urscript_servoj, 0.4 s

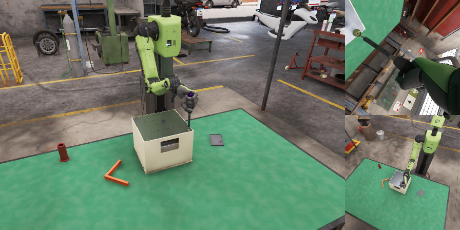R joints 26 3 92 -33 -87, 726 -230 359, 78 -62 -6, 62 78 -5, 0, tips 35 64 102, 20 38 67, 5 37 67, -10 34 61. Torso joints 788. Base. Camera 1509 -718 846, -77 41 -49, 46 89 1
servoj([0.4610, 0.0573, 1.6102, -0.5763, -1.5215])
rq_move(255)
set_thumb([0.035, 0.064, 0.102])
set_index([0.020, 0.038, 0.067])
set_middle([0.005, 0.037, 0.067])
set_ring([-0.010, 0.034, 0.061])
set_torso([0.788])
set_base([0.000, 0.000, 0.0000])

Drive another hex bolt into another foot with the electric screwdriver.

servoj([0.4543, 0.0528, 1.5994, -0.5603, -1.5224])
set_thumb([0.034, 0.065, 0.102])
set_index([0.021, 0.046, 0.056])
set_middle([0.005, 0.045, 0.062])
set_ring([-0.011, 0.044, 0.053])
set_base([0.000, 0.000, 0.0001])
